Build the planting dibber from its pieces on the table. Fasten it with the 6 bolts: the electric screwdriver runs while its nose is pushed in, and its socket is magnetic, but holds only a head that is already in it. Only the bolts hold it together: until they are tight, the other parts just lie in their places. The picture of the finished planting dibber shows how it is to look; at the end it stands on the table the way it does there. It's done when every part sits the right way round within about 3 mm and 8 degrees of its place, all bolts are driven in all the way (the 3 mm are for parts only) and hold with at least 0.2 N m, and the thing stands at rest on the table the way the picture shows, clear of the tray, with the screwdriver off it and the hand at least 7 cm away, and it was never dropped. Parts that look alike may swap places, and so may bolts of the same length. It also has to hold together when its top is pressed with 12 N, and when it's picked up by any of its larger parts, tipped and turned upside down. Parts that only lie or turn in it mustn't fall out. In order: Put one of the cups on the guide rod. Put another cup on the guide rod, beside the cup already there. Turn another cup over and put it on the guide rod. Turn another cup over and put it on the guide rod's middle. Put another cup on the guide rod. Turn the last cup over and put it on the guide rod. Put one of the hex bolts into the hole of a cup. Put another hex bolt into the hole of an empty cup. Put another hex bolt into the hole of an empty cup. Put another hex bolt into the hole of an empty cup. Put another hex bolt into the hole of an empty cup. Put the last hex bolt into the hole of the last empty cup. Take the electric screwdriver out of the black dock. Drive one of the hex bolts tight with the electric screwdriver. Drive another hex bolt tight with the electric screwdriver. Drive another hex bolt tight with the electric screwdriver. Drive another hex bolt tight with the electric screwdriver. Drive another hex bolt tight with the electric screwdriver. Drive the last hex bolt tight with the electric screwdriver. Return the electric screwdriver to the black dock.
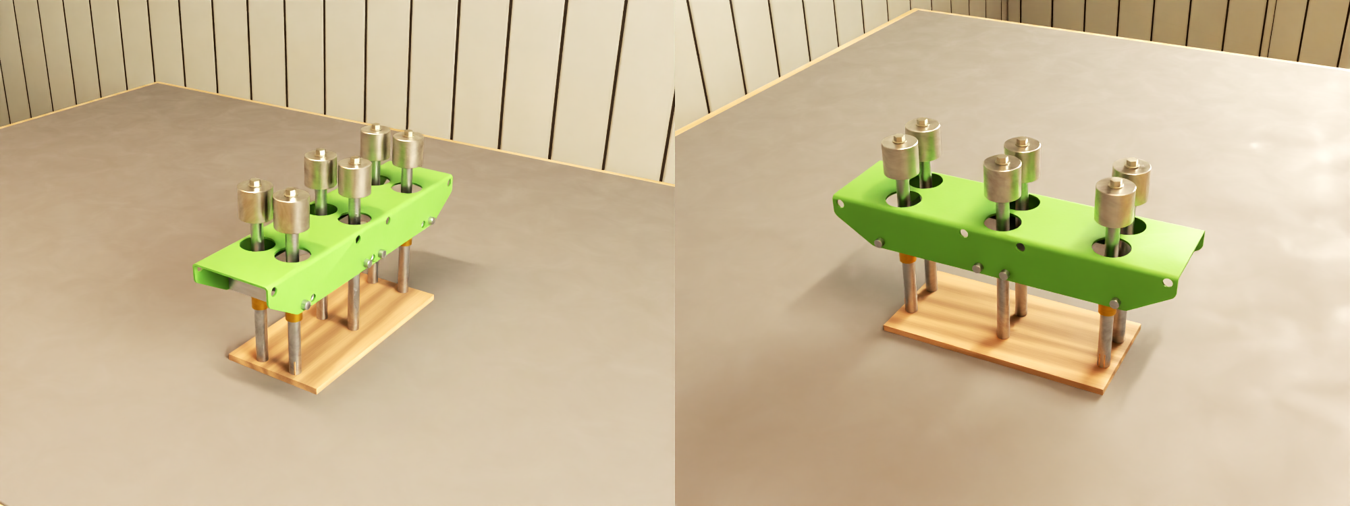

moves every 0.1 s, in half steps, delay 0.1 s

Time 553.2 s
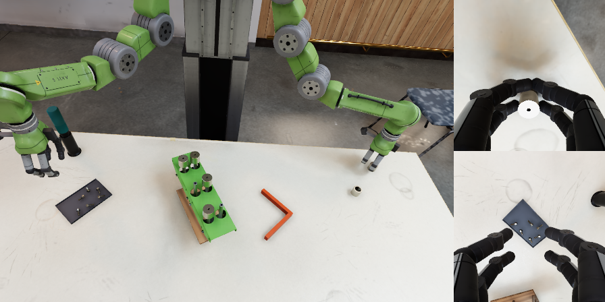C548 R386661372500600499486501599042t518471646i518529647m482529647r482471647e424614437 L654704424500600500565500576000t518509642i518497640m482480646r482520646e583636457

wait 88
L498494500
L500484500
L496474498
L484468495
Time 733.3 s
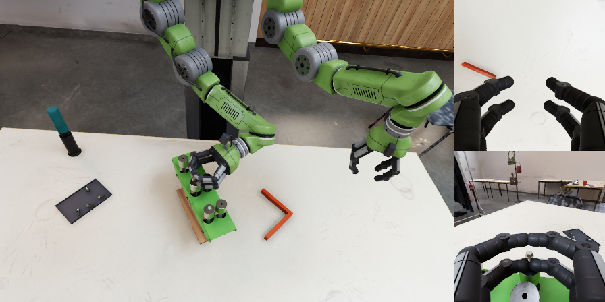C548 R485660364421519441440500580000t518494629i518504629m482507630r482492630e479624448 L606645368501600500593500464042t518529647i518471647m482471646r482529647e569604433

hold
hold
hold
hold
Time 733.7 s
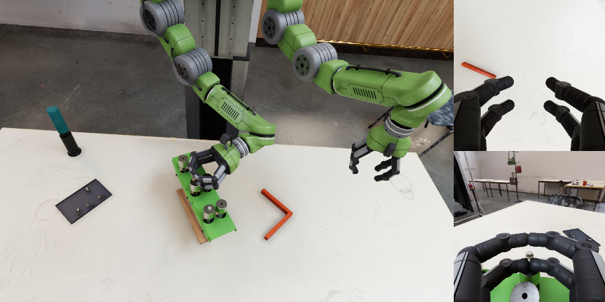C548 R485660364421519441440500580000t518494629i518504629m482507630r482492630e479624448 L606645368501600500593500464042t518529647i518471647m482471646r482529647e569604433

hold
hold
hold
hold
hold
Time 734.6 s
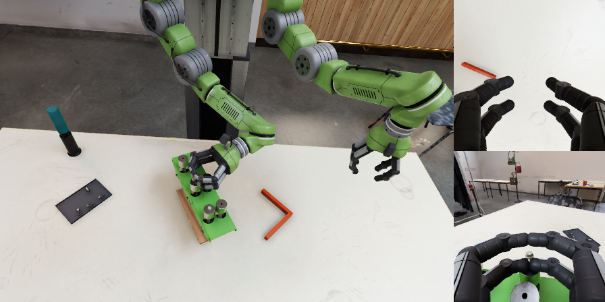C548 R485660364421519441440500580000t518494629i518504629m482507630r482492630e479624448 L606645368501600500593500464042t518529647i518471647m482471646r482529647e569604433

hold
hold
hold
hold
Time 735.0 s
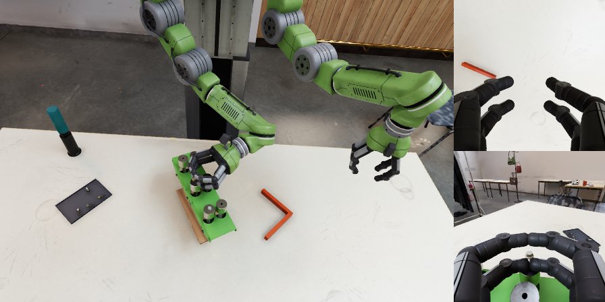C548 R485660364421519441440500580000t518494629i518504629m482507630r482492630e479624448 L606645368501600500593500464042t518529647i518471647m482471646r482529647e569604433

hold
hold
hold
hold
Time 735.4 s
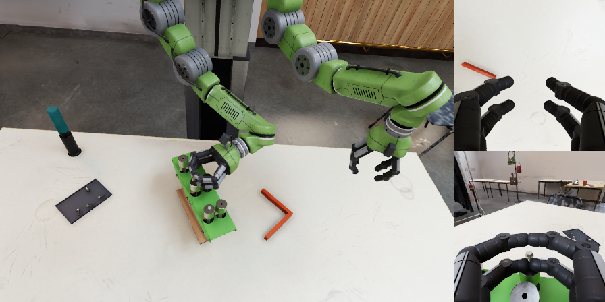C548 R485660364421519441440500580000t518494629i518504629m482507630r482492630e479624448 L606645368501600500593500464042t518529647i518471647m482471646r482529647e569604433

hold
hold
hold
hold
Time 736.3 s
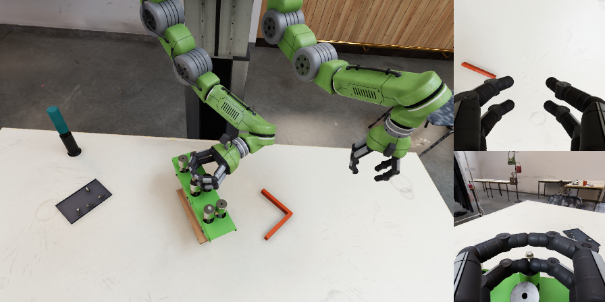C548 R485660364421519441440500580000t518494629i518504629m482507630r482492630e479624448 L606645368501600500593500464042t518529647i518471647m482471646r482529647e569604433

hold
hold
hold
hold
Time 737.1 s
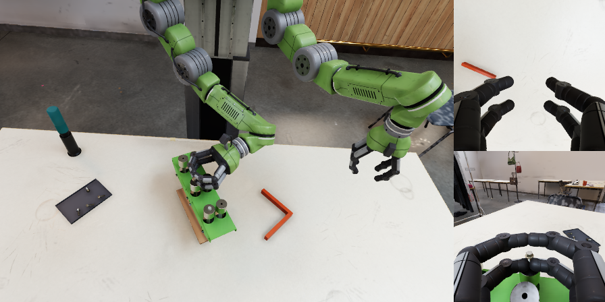C548 R485660364421519441440500580000t518494629i518504629m482507630r482492630e479624448 L606645368501600500593500464042t518529647i518471647m482471646r482529647e569604433

hold
hold
hold
hold
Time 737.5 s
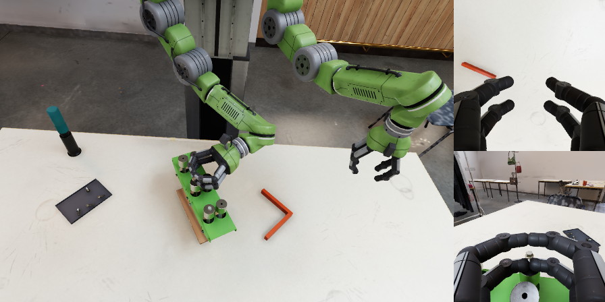C548 R485660364421519441440500580000t518494629i518504629m482507630r482492630e479624448 L606645368501600500593500464042t518529647i518471647m482471646r482529647e569604433

hold
hold
hold
hold
hold
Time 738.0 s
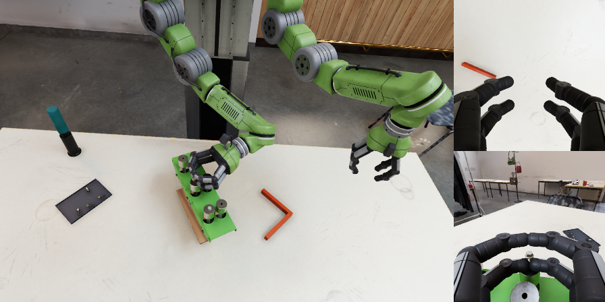C548 R485660364421519441440500580000t518494629i518504629m482507630r482492630e479624448 L606645368501600500593500464042t518529647i518471647m482471646r482529647e569604433

hold
hold
hold
hold
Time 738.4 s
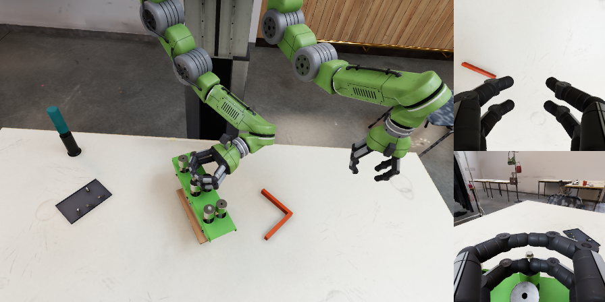C548 R485660364421519441440500580000t518494629i518504629m482507630r482492630e479624448 L606645368501600500593500464042t518529647i518471647m482471646r482529647e569604433

hold
hold
hold
hold
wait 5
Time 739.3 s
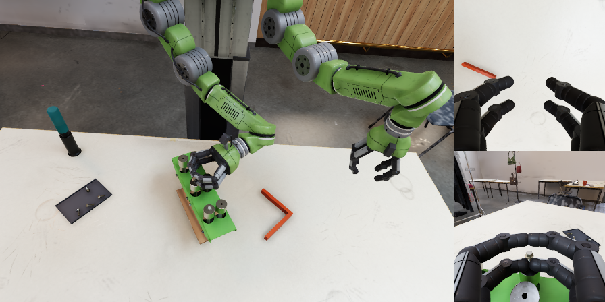C548 R485660364421519441440500580000t518494629i518504629m482507630r482492630e479624448 L606645368501600500593500464042t518529647i518471647m482471646r482529647e569604433

hold
hold
hold
hold
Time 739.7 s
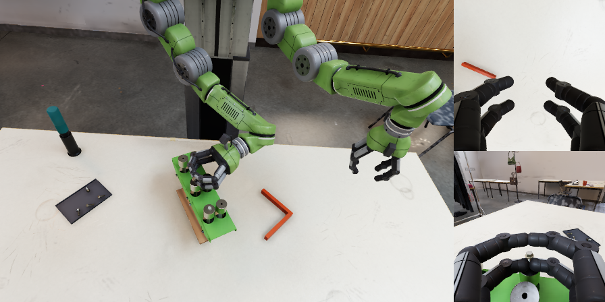C548 R485660364421519441440500580000t518494629i518504629m482507630r482492630e479624448 L606645368501600500593500464042t518529647i518471647m482471646r482529647e569604433

hold
hold
hold
hold
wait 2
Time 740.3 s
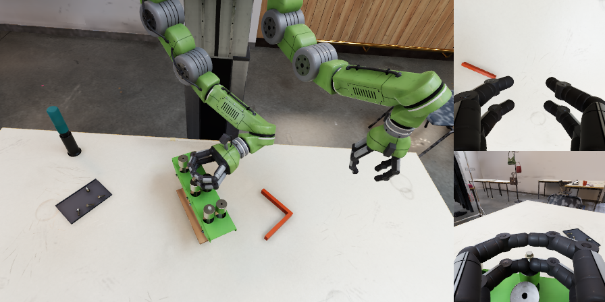C548 R485660364421519441440500580000t518494629i518504629m482507630r482492630e479624448 L606645368501600500593500464042t518529647i518471647m482471646r482529647e569604433

hold
hold
hold
hold
hold
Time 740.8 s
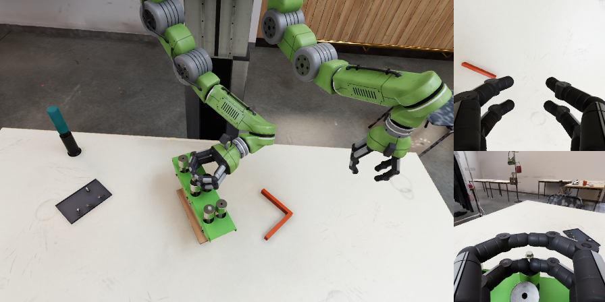C548 R485660364421519441440500580000t518494629i518504629m482507630r482492630e479624448 L606645368501600500593500464042t518529647i518471647m482471646r482529647e569604433

hold
hold
hold
hold
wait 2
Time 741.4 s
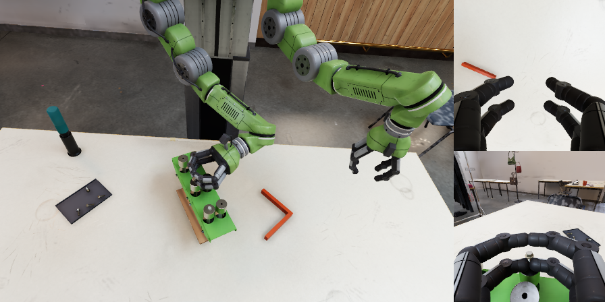C548 R485660364421519441440500580000t518494629i518504629m482507630r482492630e479624448 L606645368501600500593500464042t518529647i518471647m482471646r482529647e569604433

hold
hold
hold
hold
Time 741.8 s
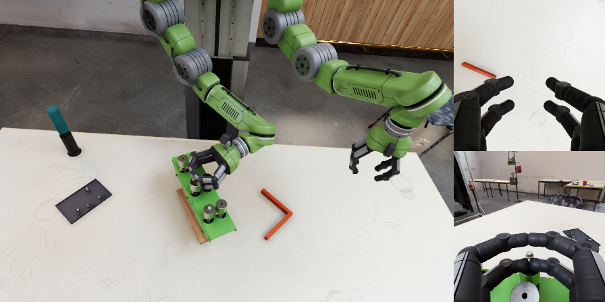C548 R485660364421519441440500580000t518494629i518504629m482507630r482492630e479624448 L606645368501600500593500464042t518529647i518471647m482471646r482529647e569604433

hold
hold
hold
hold
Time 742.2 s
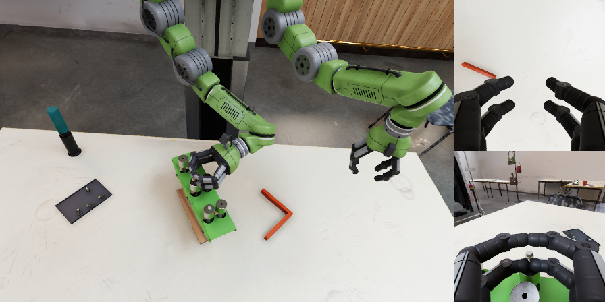C548 R485660364421519441440500580000t518494629i518504629m482507630r482492630e479624448 L606645368501600500593500464042t518529647i518471647m482471646r482529647e569604433

hold
Rt500506496i500490494m500488493r500511493
Rt500500498i500498497m500496496r500504496
Rt500492502i500508501m500506500r500495500
Rt500490503i500512502m500510501r500491501
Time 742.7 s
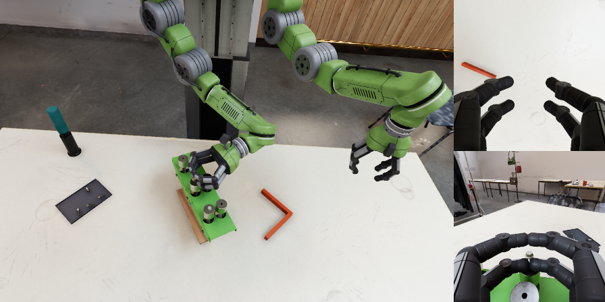C548 R485660364421519441440500580000t518493629i518505629m482507629r482492629e479624448 L606645368501600500593500464042t518529647i518471647m482471646r482529647e569604433

Rt500491502i500511502m500511502r500490502
Rt500496500m500510502r500491502
Rm500507501r500493501
Rr500495501
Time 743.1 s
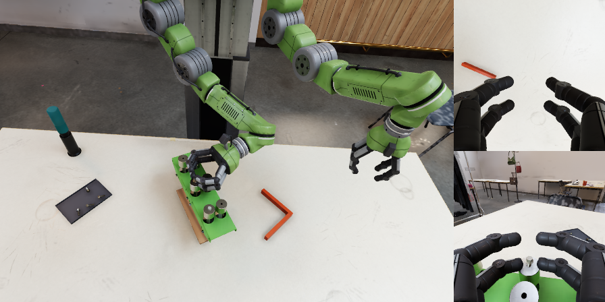C548 R485660364421519441440500580017t518483631i518516630m482518631r482483630e479624448 L606645368501600500593500464042t518529647i518471647m482471646r482529647e569604433

R500494502m500500501
R504482506m500497499r500499500
R505470510m500498499r500501499
R497458514498502496500t500503499i500496499m500496498r500505498
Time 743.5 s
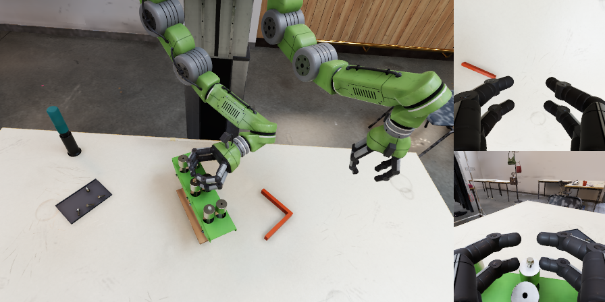C548 R486658365421519441440500580017t518483630i518517630m482519631r482479631e479623448 L606645368501600500593500464042t518529647i518471647m482471646r482529647e569604433

R483454515493508491500t500506497i500491496m500493496r500509496
R465458515488518479500t500509496i500487493m500488494r500513494
R447466514479528468500i500489494r500511495
R433478514470540458500t500495503i500507504m500504504r500497504
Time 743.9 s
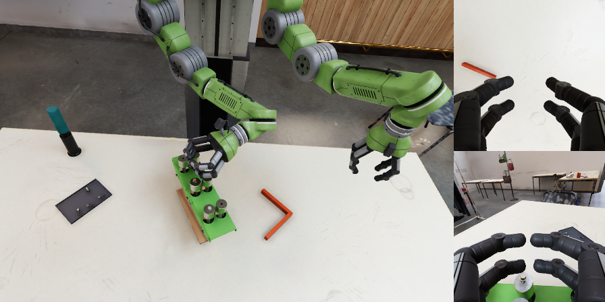C548 R481649368419525447448511584000t518491627i518507626m482510626r482489626e475624451 L606645368501600500593500464042t518529647i518471647m482471646r482529647e569604433

R425488512466550453500m500507505r500493505
R425496510464554451500i500510505
R425504510462558455500
R427510510460560457500
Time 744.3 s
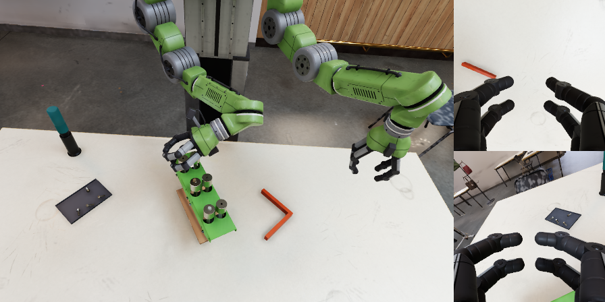C548 R466648370416543468489545589015t518484631i518515631m482515630r482485630e470624450 L606645368501600500593500464042t518529647i518471647m482471646r482529647e569604433

R429516510459562461500
R431520512459564465500
R433524510459564467500
R434526507459566469500
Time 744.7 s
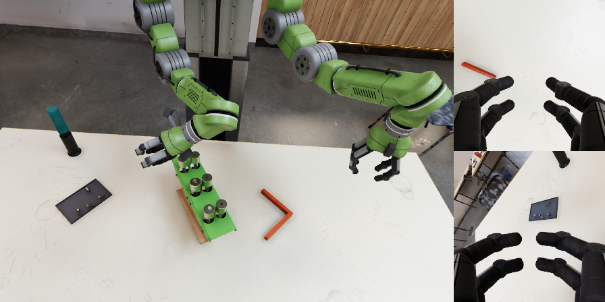C548 R452652373421560490541565564016t518484631i518516631m482515630r482484630e464624446 L606645368501600500593500464042t518529647i518471647m482471646r482529647e569604433

R434526507461568471500e470486482
R436526507462570473500e469480485
R438528507462572477500e467484487
R438536507464572479500
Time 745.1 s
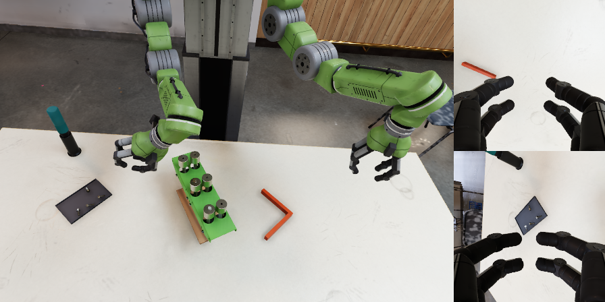C548 R438659374434575508575564513016t518484631i518516631m482515630r482484630e457622443 L606645368500600500593500464042t518529647i518471647m482471646r482529647e569603433

R438536505464574479500
R440538507464576481500
R442538507466578483500
R442540507469578485500
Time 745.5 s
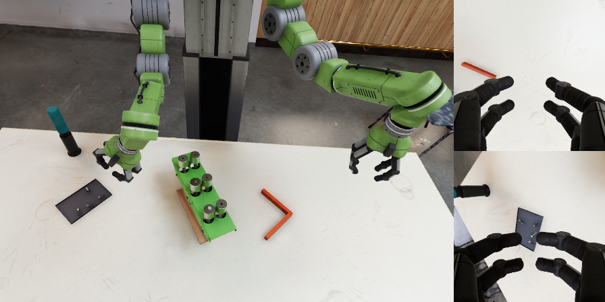C548 R426667375454587518574549455016t518484631i518516631m482515630r482484630e450624441 L606645368501600500593500464042t518529647i518471647m482471646r482529647e569603433

R442540505471580486500
R442540507473582486500
R444542507475582486500
R449546508477582486500e464514503
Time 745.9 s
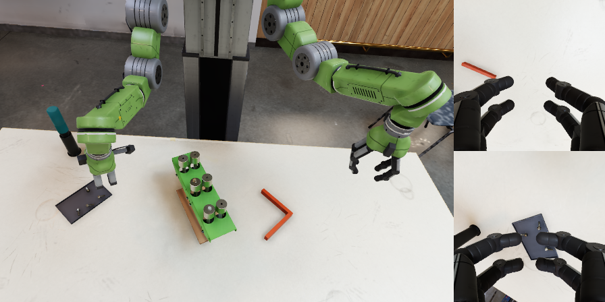C548 R414677376476595521537529412016t518484631i518516631m482515630r482484630e442627440 L606645368501600500593500464042t518529647i518471647m482471646r482529647e569603433

R453550510477582486500
R455550512479584486500
R457550512481584486500
R459556511485582485500
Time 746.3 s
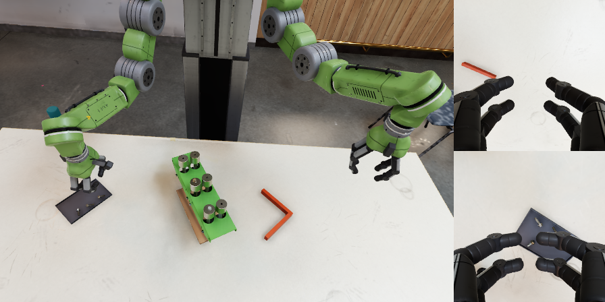C548 R405688378498599514480514403016t518484631i518516631m482515630r482484630e435629442 L606645368501600500593500464042t518529647i518471647m482471646r482529647e569604433

R463560509487570487500
R469562509489550491500
R478554506494530495500
R490542505
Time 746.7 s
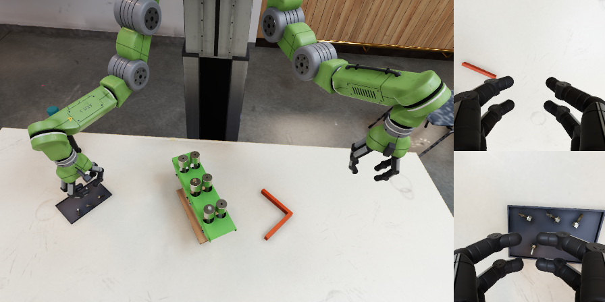C548 R398701379511599505440510421016t518484631i518516631m482515630r482484630e429629444 L606645368501600500593500464042t518529647i518471647m482471646r482529647e569604433

R496524502498502502500
R500510504
hold
hold
